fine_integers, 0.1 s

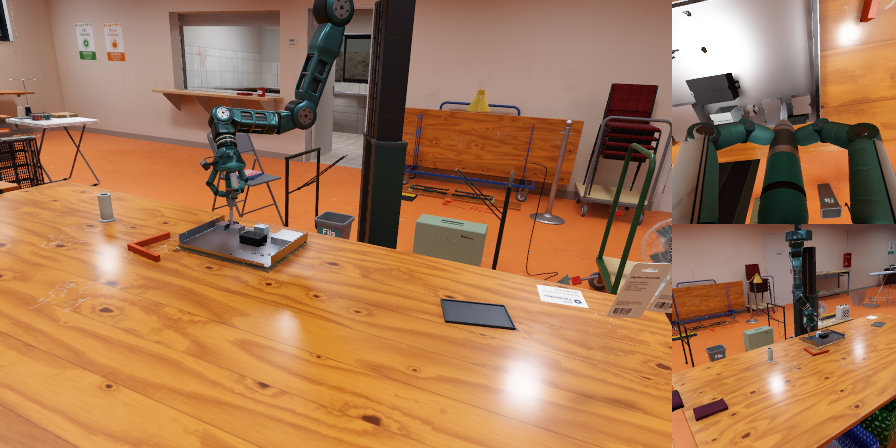R 396 204 120, -2 -2 -100, 36 -93 1, 24, tips 0 -21 134, 18 10 134, -17 10 133. Base. Camera 231 1474 494, -12 -93 -34, -99 11 5
39588,20398,11967,30753,5793,-284,2422,0,-2074,13449,1773,1024,13386,-1733,1001,13348,0,0,0

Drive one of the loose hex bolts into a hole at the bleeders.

39577,20405,11859,30763,5795,-312,956,0,-872,12647,474,-376,12190,-433,401,12452,22,0,2
